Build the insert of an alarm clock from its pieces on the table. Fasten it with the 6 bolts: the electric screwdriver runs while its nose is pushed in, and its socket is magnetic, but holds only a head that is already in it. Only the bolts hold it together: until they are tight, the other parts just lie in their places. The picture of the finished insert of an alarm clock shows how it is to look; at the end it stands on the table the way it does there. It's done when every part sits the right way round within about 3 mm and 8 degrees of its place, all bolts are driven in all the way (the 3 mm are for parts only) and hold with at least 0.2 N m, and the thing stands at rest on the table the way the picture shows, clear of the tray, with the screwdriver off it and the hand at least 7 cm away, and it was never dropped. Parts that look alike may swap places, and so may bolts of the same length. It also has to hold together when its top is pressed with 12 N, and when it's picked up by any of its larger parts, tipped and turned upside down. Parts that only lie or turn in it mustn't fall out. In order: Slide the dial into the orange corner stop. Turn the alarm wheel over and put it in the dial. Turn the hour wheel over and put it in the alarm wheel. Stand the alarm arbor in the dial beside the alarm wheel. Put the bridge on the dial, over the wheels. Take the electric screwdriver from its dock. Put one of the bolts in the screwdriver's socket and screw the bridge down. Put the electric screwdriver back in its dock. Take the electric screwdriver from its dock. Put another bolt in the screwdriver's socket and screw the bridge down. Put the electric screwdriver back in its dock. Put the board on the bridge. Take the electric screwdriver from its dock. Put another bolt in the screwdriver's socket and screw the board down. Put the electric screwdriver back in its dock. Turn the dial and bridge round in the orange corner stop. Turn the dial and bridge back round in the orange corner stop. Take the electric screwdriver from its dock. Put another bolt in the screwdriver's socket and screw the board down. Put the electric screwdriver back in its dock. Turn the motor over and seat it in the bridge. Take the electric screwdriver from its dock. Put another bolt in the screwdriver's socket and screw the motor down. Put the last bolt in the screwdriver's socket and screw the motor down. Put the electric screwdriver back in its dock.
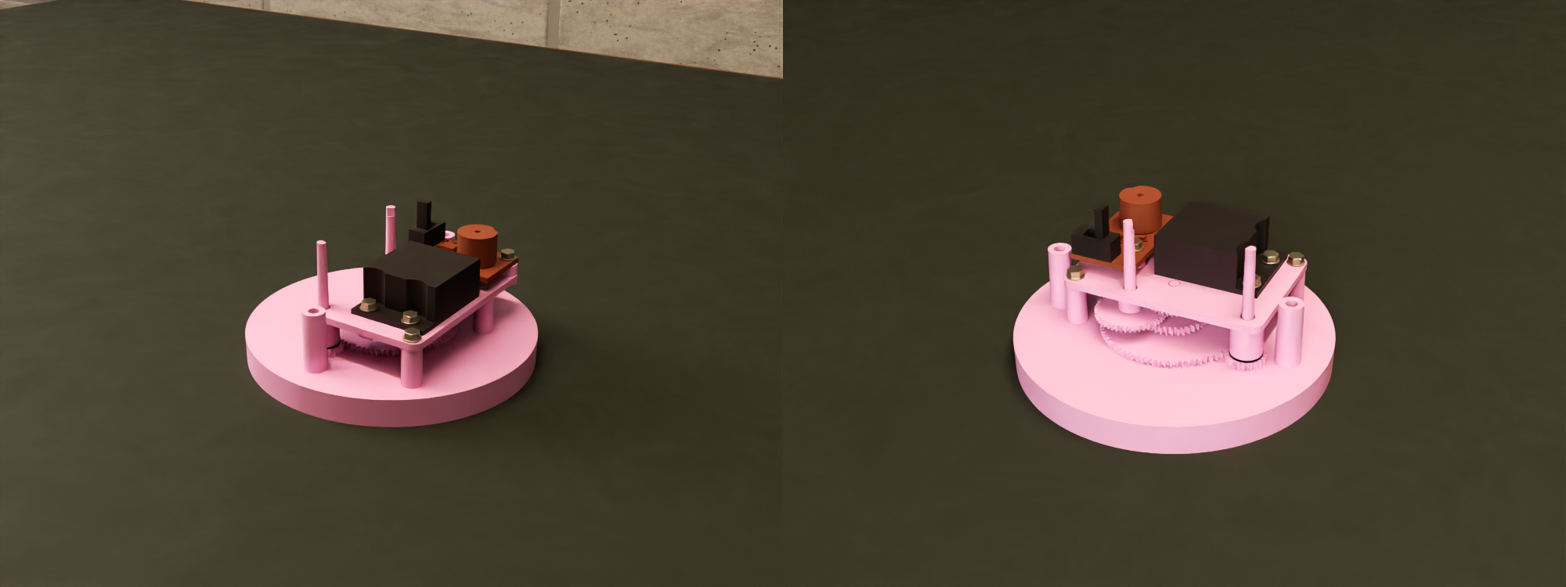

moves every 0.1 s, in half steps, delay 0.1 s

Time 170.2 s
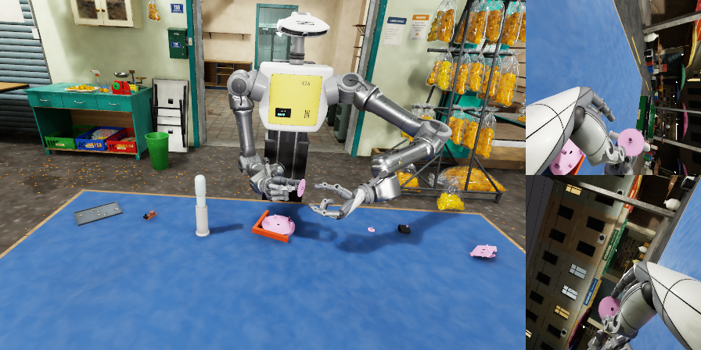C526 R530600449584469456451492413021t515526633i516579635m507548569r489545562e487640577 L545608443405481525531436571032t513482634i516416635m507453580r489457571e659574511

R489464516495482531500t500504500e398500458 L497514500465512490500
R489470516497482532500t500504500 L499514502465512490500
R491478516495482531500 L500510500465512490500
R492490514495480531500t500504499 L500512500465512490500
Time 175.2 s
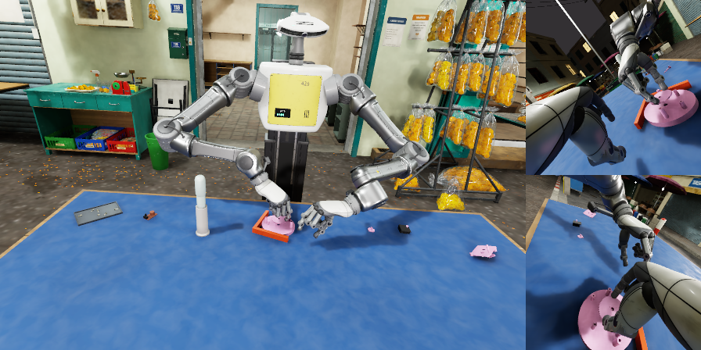C526 R520642471515597519574502433021t515526633i516579635m507548569r489545562e414586515 L543638445453588490585548520032t513482634i516416635m507453580r489457571e649598517

Rt500504499
Rt500504500
Rt500504500
hold
Rt500504499
Rt500504499
Rt500504499
Rt500504499
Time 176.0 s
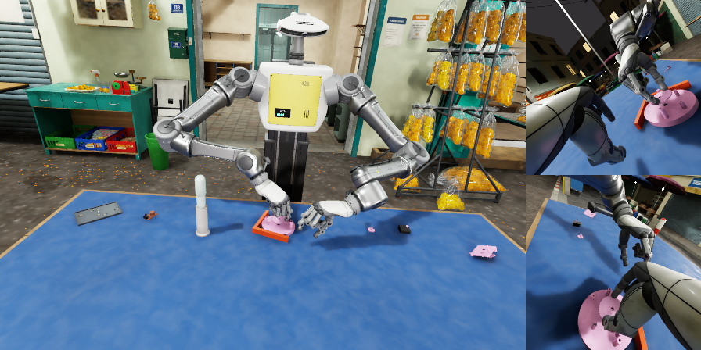C526 R520642471515597519574502433021t515527634i516579635m507548569r489545562e414586515 L543638445453588490585548520032t513482634i516416635m507453580r489457571e649598517

Rt500504499
Rt500504499
Rt500504499
Rt500504499
Rt500504499
Rt500504499
Rt500504499
Rt500504499
Rt500504499
Rt500504499
Rt500504499
Rt500504500
Rt500504500
R500504503497500500500
R499514504495500504500t500504499
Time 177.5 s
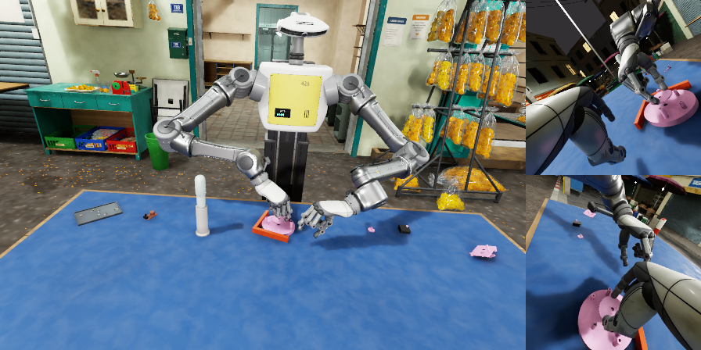C526 R520642471515597519574502433021t515527634i516579635m507548569r489545562e414586515 L543638445453588490585548520032t513482634i516416635m507453580r489457571e649598517

R499520504493500503500t500504499
R499516502493500503500t500504499
R499510502t500504499
Rt500504499
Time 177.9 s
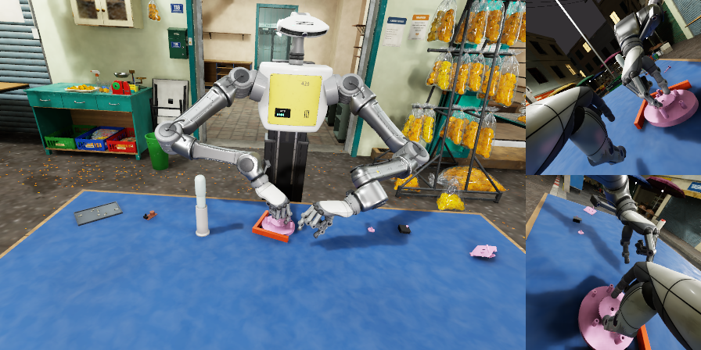C526 R520646471513598515574501433021t515527634i516579635m507548569r489545562e414589517 L543638445453588490585548520032t513482634i516416635m507453580r489457571e649598517

Rt500504499
R500498503t500504499
Rt500504499
Rt500504499
Rt500504499
Rt500504499
Rt500504499
Rt500504499
Rt500504499
Rt500504499
Rt500504499
Rt500504500
Rt500504500
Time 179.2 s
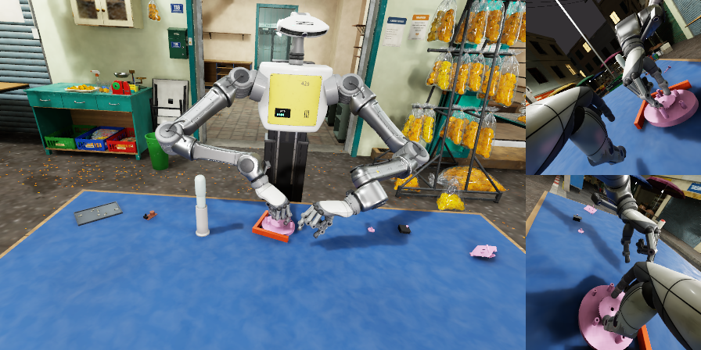C526 R520646471512598515574501433021t515526633i516579635m507548569r489545562e414590517 L543638445453588490585548520032t513482634i516416635m507453580r489457571e649598517

hold
Rt500504499
Rt500504499
Rt500504499
Rt500504499
Rt500504499
Rt500504499
Rt500504499
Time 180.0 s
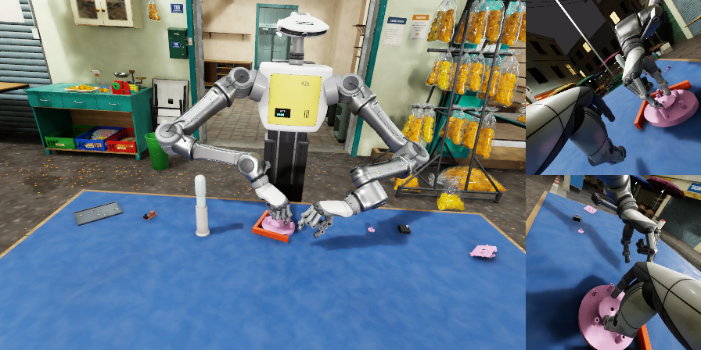C526 R520646471512598515574501433021t515527634i516579635m507548569r489545562e414590517 L543638445453588490585548520032t513482634i516416635m507453580r489457571e649598517

R502500501t500504499
Rt500504499
R500500503t500504499
R498500503t500504499
R496500502t500504499
R499500502t500504499
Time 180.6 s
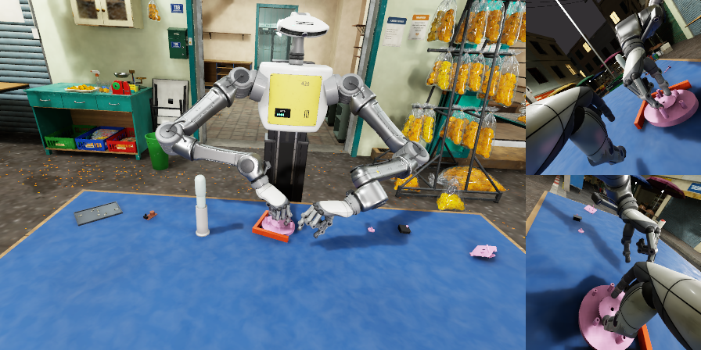C526 R520647472512598515574501433021t515526633i516579635m507548569r489545562e415590517 L543638445453588490585548520032t513482634i516416635m507453580r489457571e649598517

Rt500504499
R500500503t500504499
Rt500504500
R499500504t500504500
hold
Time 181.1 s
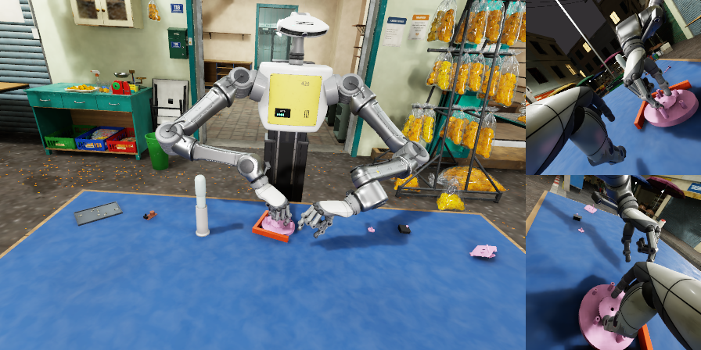C526 R520647472512598515574501433021t515526634i516579635m507548569r489545562e414590518 L543638445453588490585548520032t513482634i516416635m507453580r489457571e649598517

Rt500504499
Rt500503499
Rt500503499
Rt500503499
Rt500503499
Rt500504499
Rt500504499
Rt500504500
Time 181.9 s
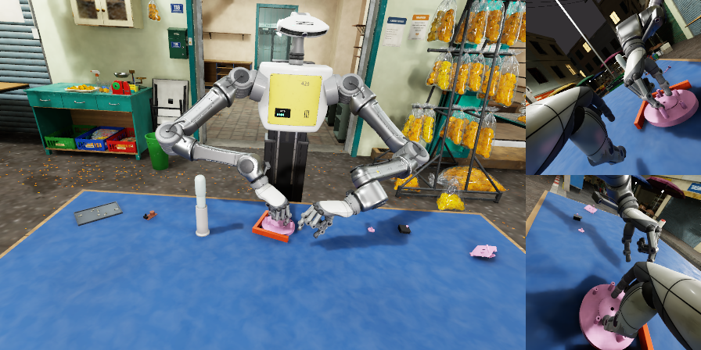C526 R520647472512598515574501433021t515527633i516579635m507548569r489545562e414590518 L543638445453588490585548520032t513482634i516416635m507453580r489457571e649598517

Rt500504500
hold
Rt500503499
Rt500503499
Rt500503499
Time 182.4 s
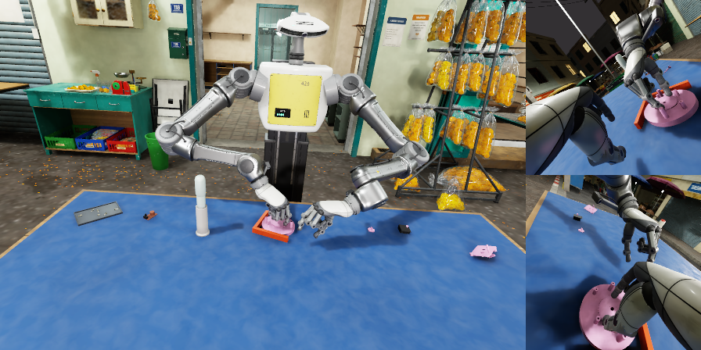C526 R520647472512598515574501433021t515527634i516579635m507548569r489545562e414590518 L543638445453588490585548520032t513482634i516416635m507453580r489457571e649598517

Rt500504499
Rt500504499
Rt500504499
Rt500503499
Rt500503499
hold
Rt500504500
Rt500504500
Rt500504500
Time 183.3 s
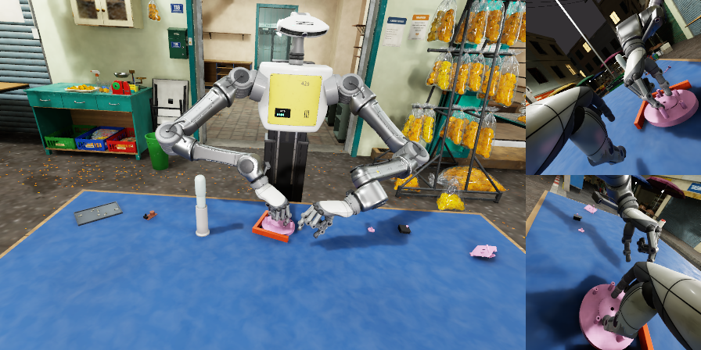C526 R520647472512598515574501433021t515526633i516579635m507548569r489545562e414590518 L543638445453588490585548520032t513482634i516416635m507453580r489457571e649598517

Rt500503499
Rt500503499
Rt500503499
Rt500504499
Rt500504499
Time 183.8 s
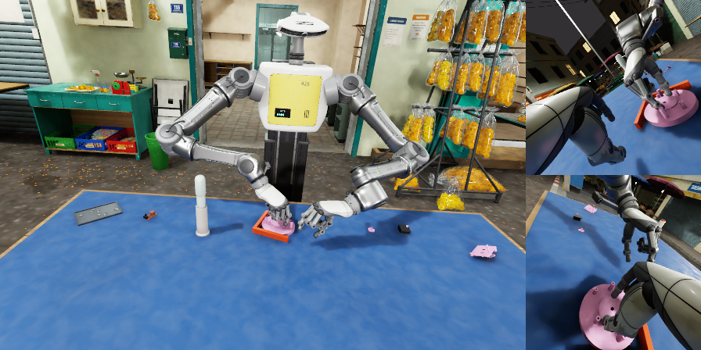C526 R520647472512598515574501433021t515527633i516579635m507548569r489545562e414590518 L543638445453588490585548520032t513482634i516416635m507453580r489457571e649598517

Rt500504499
Rt500504499
Rt500504499
Rt500504499
Rt500504500
Rt500504500
hold
Rt500503499
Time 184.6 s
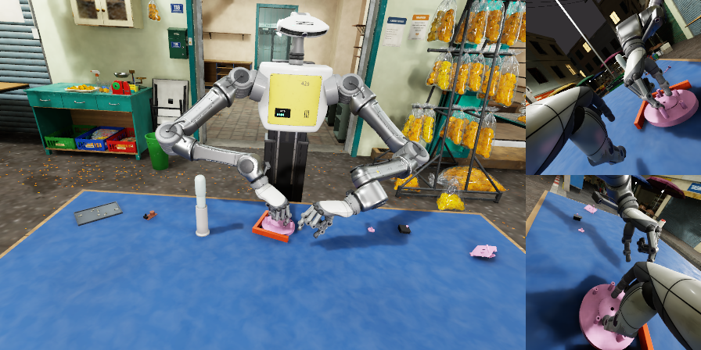C526 R520647472512598515574501433021t515527634i516579635m507548569r489545562e414590518 L543638445453588490585548520032t513482634i516416635m507453580r489457571e649598517

Rt500503499
Rt500503499
Rt500504499
R499498502501500498500t500504499
R497496498511500491500t500504499
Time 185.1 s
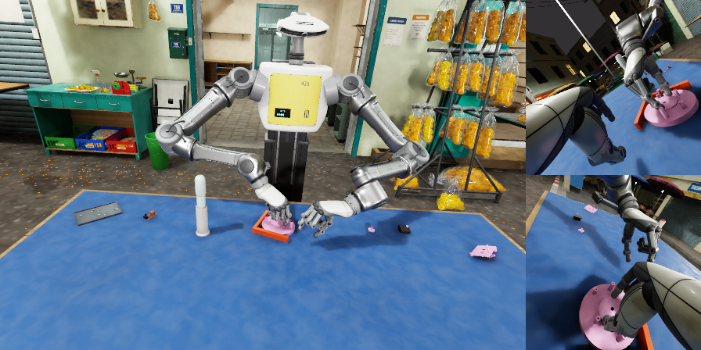C526 R520647472512598515574501433021t515527633i516579635m507548569r489545562e414590518 L543638445453588490585548520032t513482634i516416635m507453580r489457571e649598517

R495494497519500484500t500504499
R495494497515502486500t500503499
R497494498507502493500
Rt500503500
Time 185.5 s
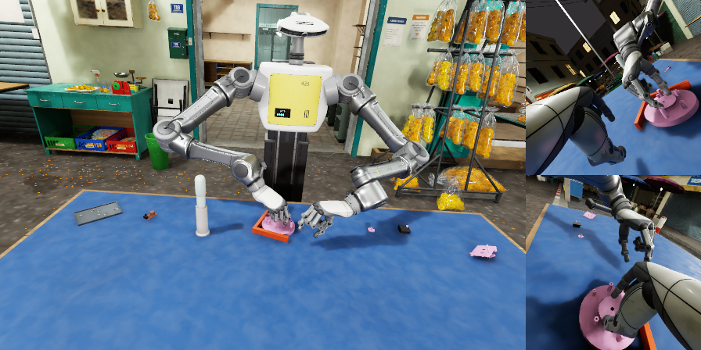C526 R519647471521595524574501432021t515527633i516579635m507548569r489545562e413587517 L542638444453588490585548520032t513482634i516416635m507453580r489457571e649598517

R499498502t500504500
Rt500504500
Rt500504499
Rt500504499
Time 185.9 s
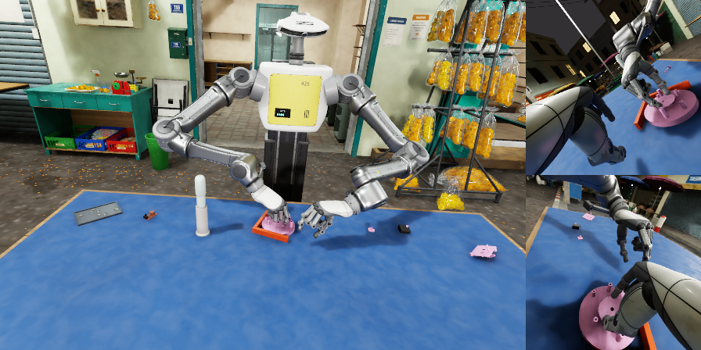C526 R519646471521594525574501432021t515527634i516579635m507548569r489545562e412586517 L543638445453588490585548520032t513482634i516416635m507453580r489457571e649598517

Rt500504499
R502500501t500504499
R502502501t500504499
R502502501t500504499
R500502503t500504499
R500500503t500504499
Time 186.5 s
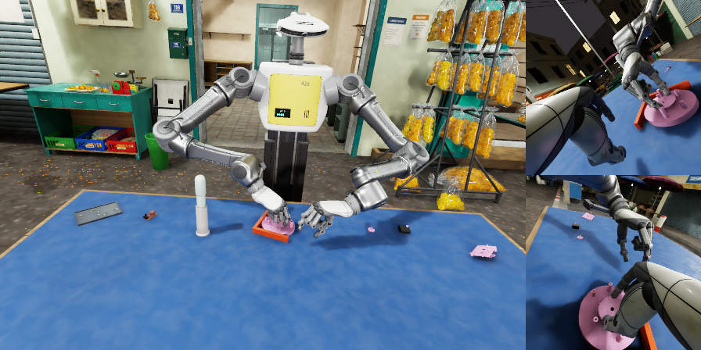C526 R519647471521594525574501432021t515527633i516579635m507548569r489545562e413587517 L543638445453588490585548520032t513482634i516416635m507453580r489457571e649598517

Rt500504499
Rt500504499
R502498501t500504499
Rt500504499
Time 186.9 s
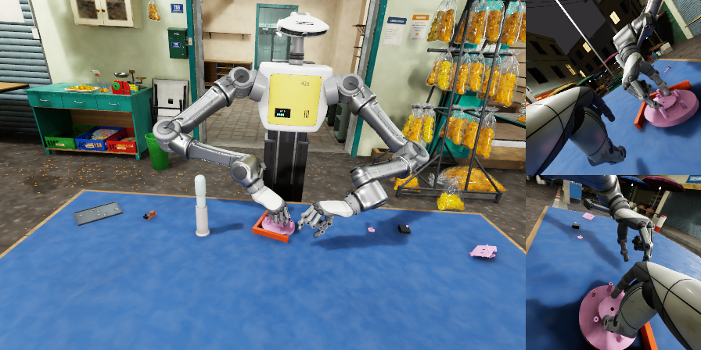C526 R519647471521594525574501432021t515527633i516579635m507548569r489545562e413587517 L542638445453588490585548520032t513482634i516416635m507453580r489457571e649598517

Rt500504499
R500500503t500504500
Rt500504500
hold
Rt500504499
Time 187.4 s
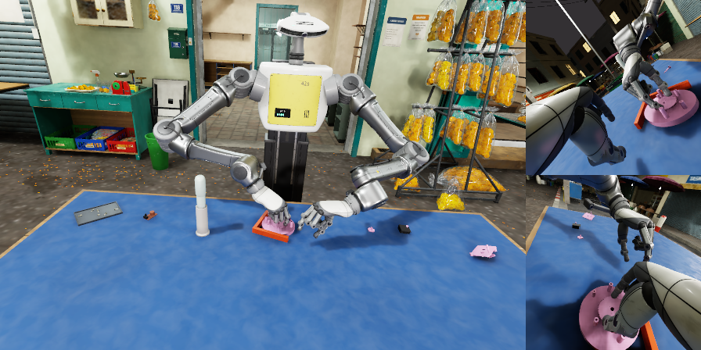C526 R520647471521594525574501432021t515527634i516579635m507548569r489545562e413587517 L542638445453588490585548520032t513482634i516416635m507453580r489457571e649598517

Rt500504499
Rt500504499
Rt500504499
Rt500504499
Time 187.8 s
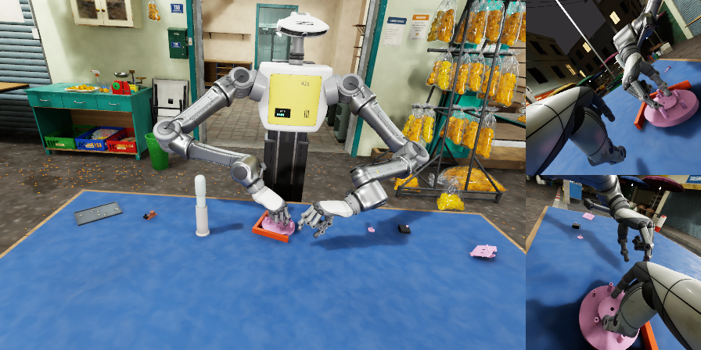C526 R520647471521594525574501432021t515527634i516579635m507548569r489545562e413587517 L543638445453588490585548520032t513482634i516416635m507453580r489457571e649598517

Rt500504499
Rt500504499
Rt500504499
Rt500504499
Rt500504499
Rt500504499
Rt500504499
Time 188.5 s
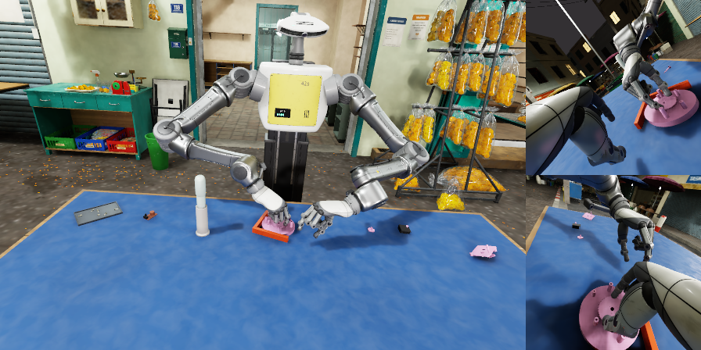C526 R520647471521594525574501432021t515527633i516579635m507548569r489545562e413587517 L543638445453588490585548520032t513482634i516416635m507453580r489457571e649598517

Rt500504499
Rt500504499
Rt500504499
Rt500504500
Rt500504500
hold
Rt500504499
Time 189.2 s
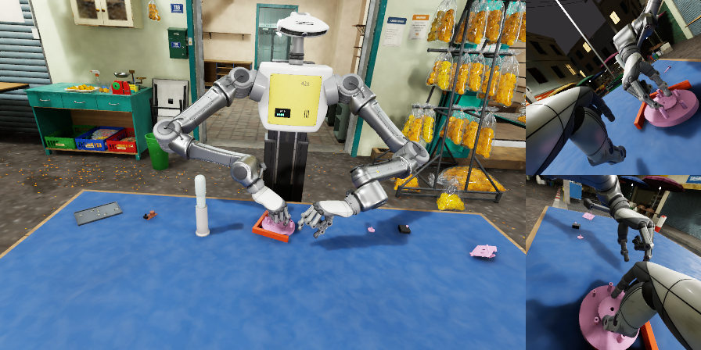C526 R520647471521594525574501432021t515527634i516579635m507548569r489545562e413587517 L543638445453588490585548520032t513482634i516416635m507453580r489457571e649598517

Rt500504499
Rt500504499
R500500500t500504499
R500502500t500504499
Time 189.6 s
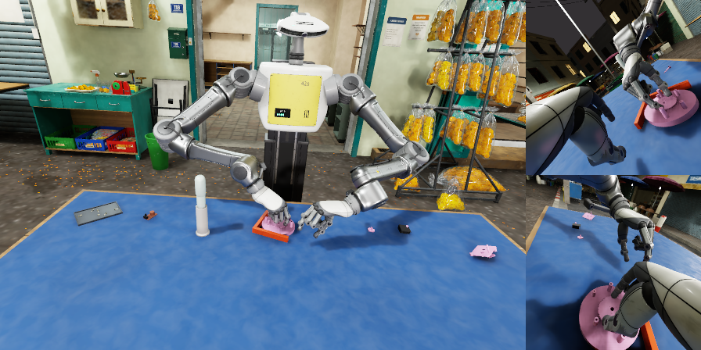C526 R520647471521594525574501432021t515527634i516579635m507548569r489545562e413587517 L543638445453588490585548520032t513482634i516416635m507453580r489457571e649598517

R500502503t500504499
R500504503t500504499
Rt500504499
Rt500504499
Rt500504500
Rt500504500
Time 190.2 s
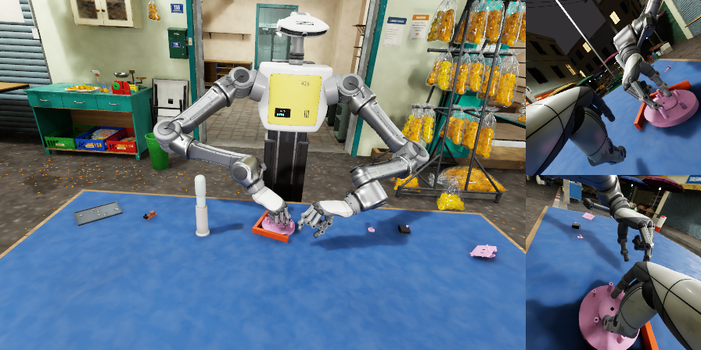C526 R520647471522594525574501432021t515526633i517579635m507548569r489545562e413587517 L543638445453588490585548520032t513482634i516416635m507453580r489457571e649598517

Rt500504500
Rt500504499
Rt500502500i500498500m500500502r500500501
Rt499497500i500501500m500499506r500499505
Rt499494500i500503500m500500507r500497507
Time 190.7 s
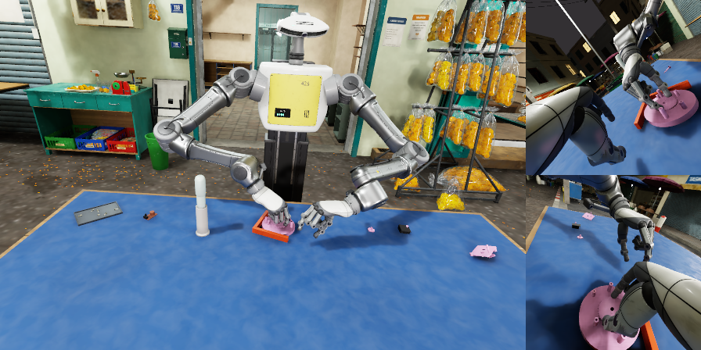C526 R520647471522594525574501432021t515526634i517579635m507548571r489545563e413587517 L543638445453588490585548520032t513482634i516416635m507453580r489457571e649598517

Rt499493500m500500507r500498507
Rt498492500i499504500m500500506r500499505
Ri499504501
Rt499495501
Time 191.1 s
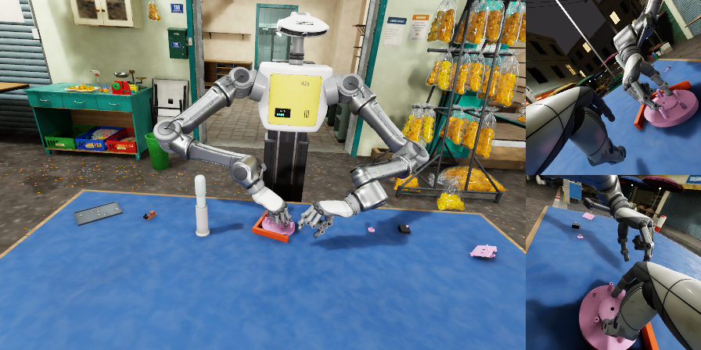C526 R520648471521594525574501432029t513519634i516581635m507547580r489543571e413587517 L543638445453588490585548520032t513482634i516416635m507453580r489457571e649598517

Ri500502501
Rt500499501i500499500
hold
Rt500501500
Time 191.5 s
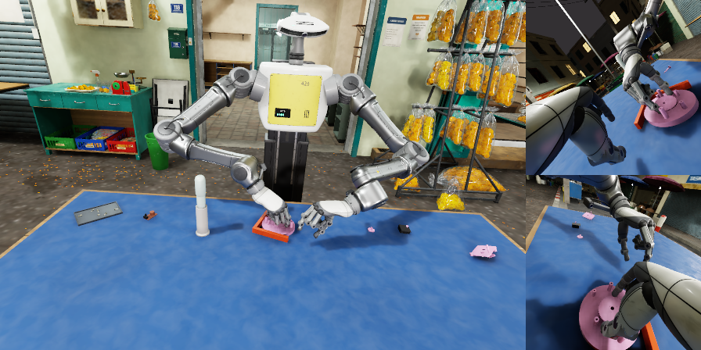C526 R520648471521594525574501432032t513517635i516583636m507547581r489543572e413588517 L543638445453588490585548520032t513482634i516416635m507453580r489457571e649598517

hold
hold
Rt500501499
Rt500502499
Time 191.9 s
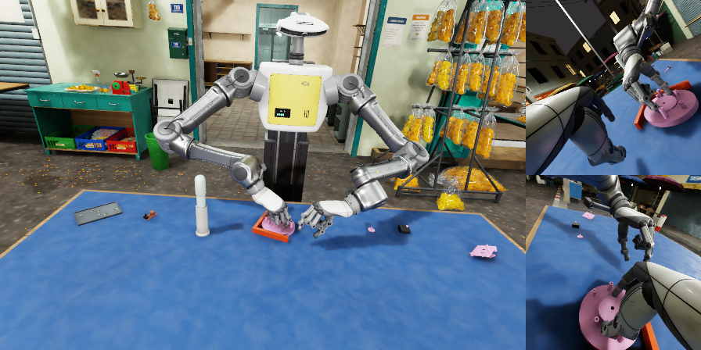C526 R520648471521594525574502432031t513518635i516583636m507547581r489543572e413587517 L542638445453588490585548520032t513482634i516416635m507453580r489457571e649598517

hold
hold
Rt500502500
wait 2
Rt500502500
hold
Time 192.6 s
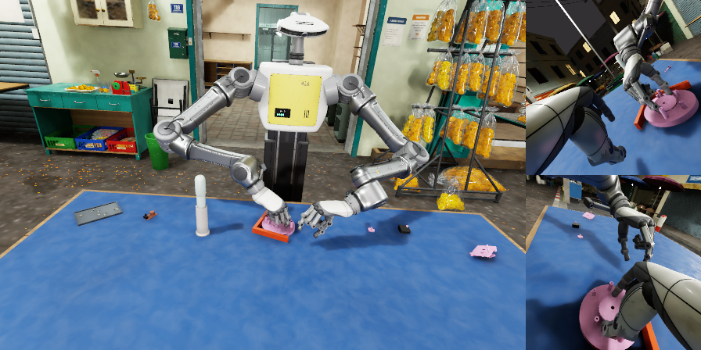C526 R520648471521594525574501432030t513519634i516583636m507547581r489543572e413588517 L542638445453588490585548520032t513482634i516416635m507453580r489457571e649598517

Rt500503500
hold
hold
R499500502
hold
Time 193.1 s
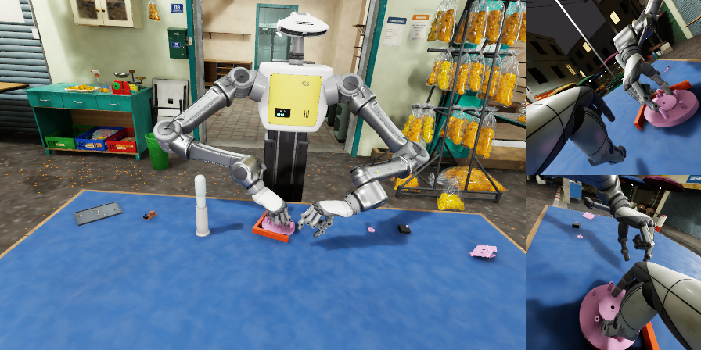C526 R520648471521594525574501432030t513519634i516583636m507547581r489543572e413588517 L542638445453588490585548520032t513482634i516416635m507453580r489457571e649598517

hold
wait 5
Rt500501501
hold
hold
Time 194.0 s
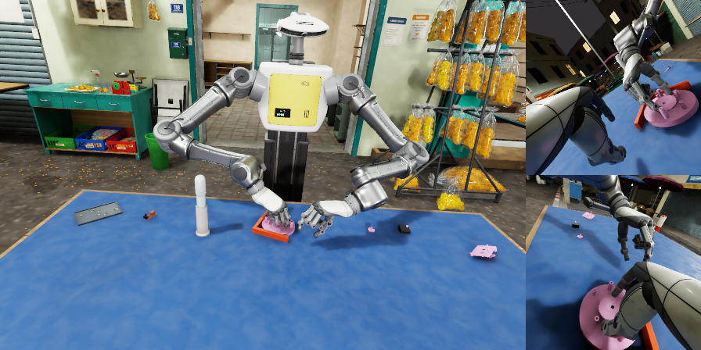C526 R520648471521594525573501432029t513520634i516583636m507547581r489543572e413587517 L542638445453588490585548520032t513482634i516416635m507453580r489457571e649598517

Rt500501500
hold
hold
Rt500501499
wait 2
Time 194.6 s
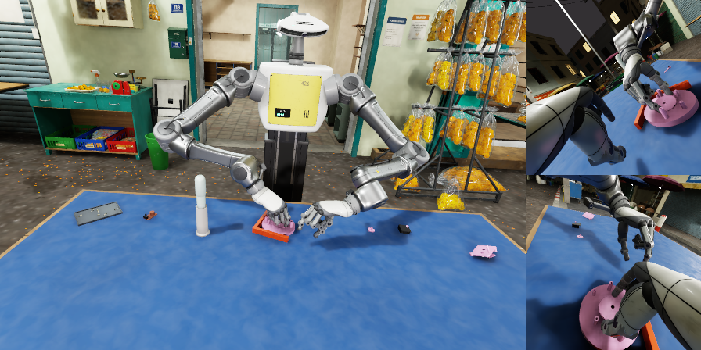C526 R520648471521594525573502432029t514520634i516583636m507547581r489543572e413587517 L542638445453588490585548520032t513482634i516416635m507453580r489457571e649598517

hold
hold
Ri500499499
Rt500501500
hold
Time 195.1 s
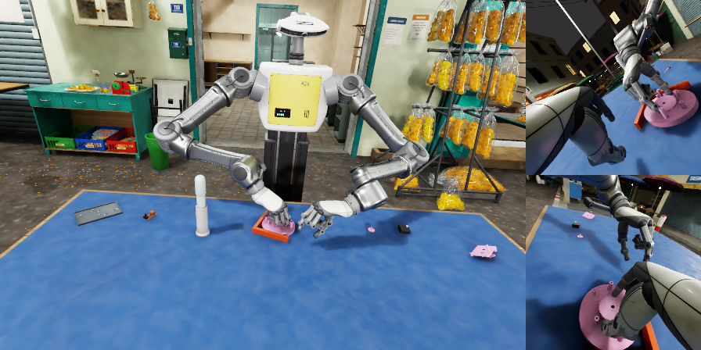C526 R520648471521594525573501432029t514520634i516583636m507547581r489543572e413587517 L542638445453588490585548520032t513482634i516416635m507453580r489457571e649598517

Rt500501500
Rt500500501
hold
hold
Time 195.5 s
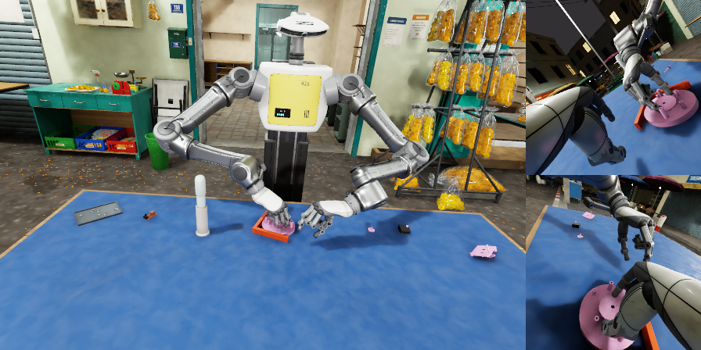C526 R520648471521594525573502432029t514520634i516582635m507547581r489543572e413587517 L543638445453588490585548520032t513482634i516416635m507453580r489457571e649598517

Ri500500501
Rt500500499
hold
hold
hold
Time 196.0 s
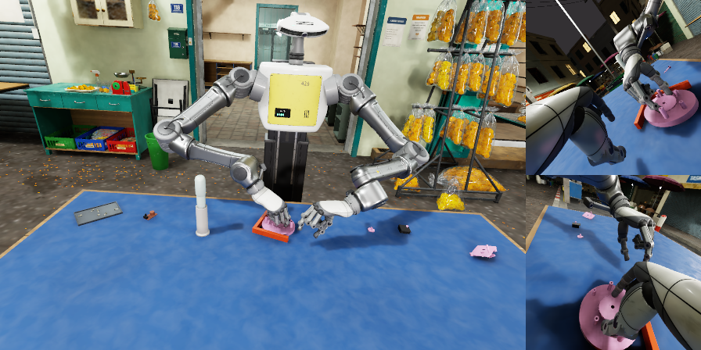C526 R520648471521594525574502432029t514520634i516582636m507547581r489543572e413587517 L543638445453588490585548520032t513482634i516416635m507453580r489457571e649598517

hold
hold
Ri500500499
hold
Rt500499500
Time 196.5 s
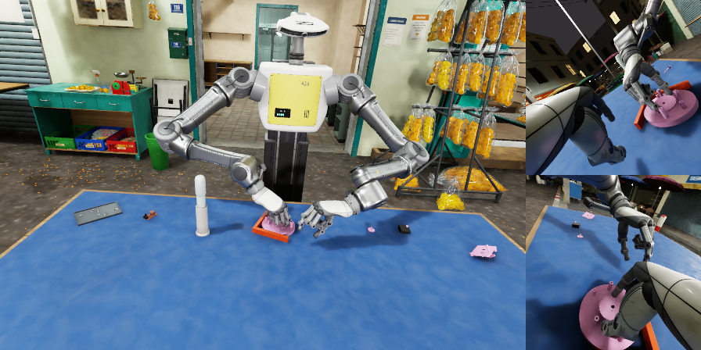C526 R520648471521594525573501432029t514520634i516582636m507547581r489543572e413588517 L542638445453588490585548520032t513482634i516416635m507453580r489457571e649598517

hold
Rt500499501
Ri500500501
hold
R500500503
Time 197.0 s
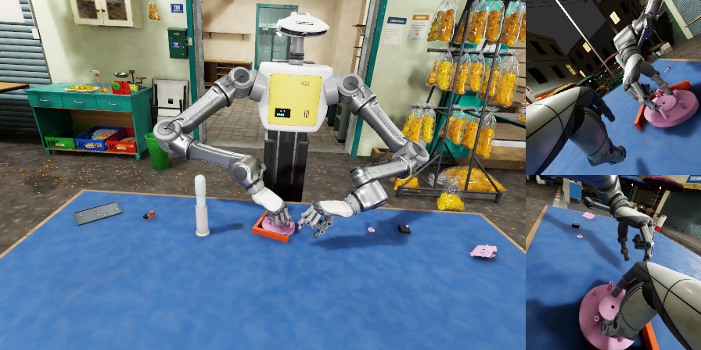C526 R520648471521594525574501432029t513519634i516583635m507547581r489543572e413587517 L543638445453588490585548520032t513482634i516416635m507453580r489457571e649598517

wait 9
Rt500500499
hold
hold
hold
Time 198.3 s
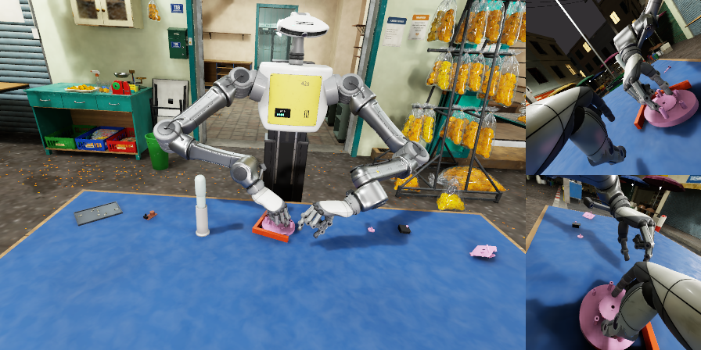C526 R520648471521594525574501432030t513519634i516583636m507547581r489543572e413587517 L542638445453588490585548520032t513482634i516416635m507453580r489457571e649598517

hold
hold
hold
Rt500500501
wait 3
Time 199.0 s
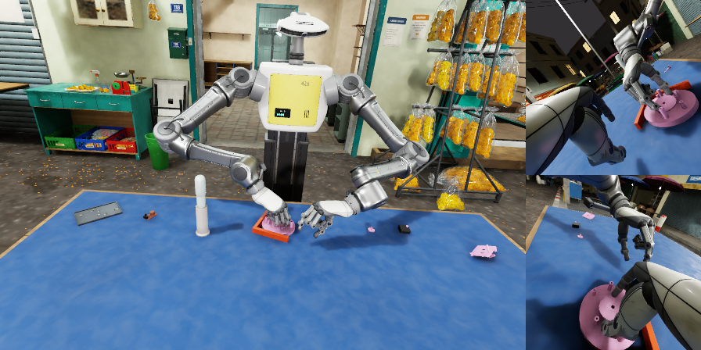C526 R520648471521594525574501432030t513519634i516583636m507547581r489543572e413587517 L542638445453588490585548520032t513482634i516416635m507453580r489457571e649598517

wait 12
Rt500500499
hold
hold
hold
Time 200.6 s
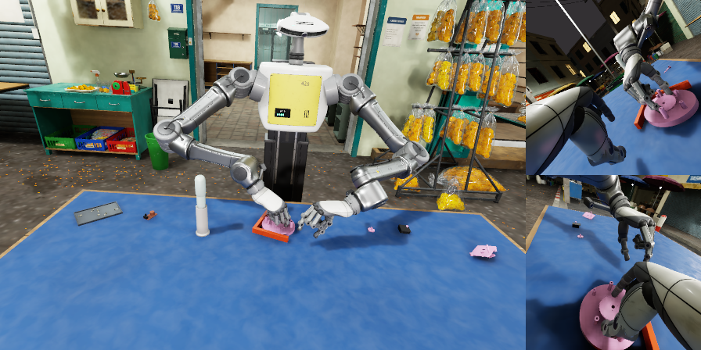C526 R520648471521594525574502432030t513519634i516583636m507547581r489543572e413587517 L542638445453588490585548520032t513482634i516416635m507453580r489457571e649598517

hold
hold
Rt500501501
hold
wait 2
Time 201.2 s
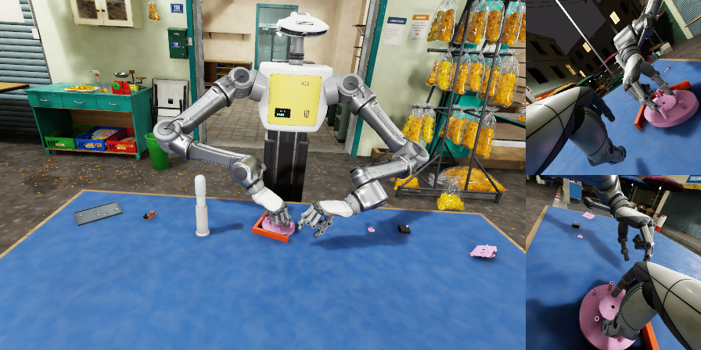C526 R520648471521594525574501432029t513519634i516583636m507547581r489543572e413588517 L542638445453588490585548520032t513482634i516416635m507453580r489457571e649598517

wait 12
Rt500500499
hold
hold
hold
hold
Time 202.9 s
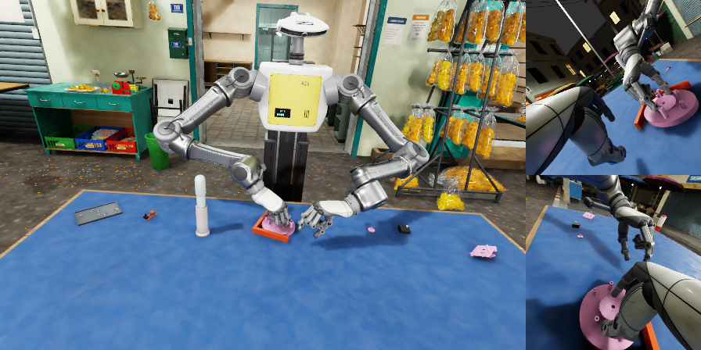C526 R520648471521594525574501432030t513519633i516583636m507547581r489543572e413588517 L542638445453588490585548520032t513482634i516416635m507453580r489457571e649598517

hold
Rt500500501
hold
hold
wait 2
